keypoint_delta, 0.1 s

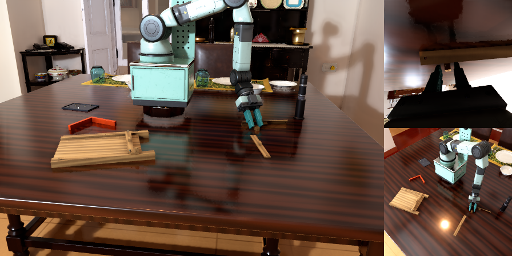R 263 410 1229, 23 74 -63, 94 0 35, 30. Camera 429, 0 33 94, 100 -1 0

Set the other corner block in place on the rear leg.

R500500500528500511472500490
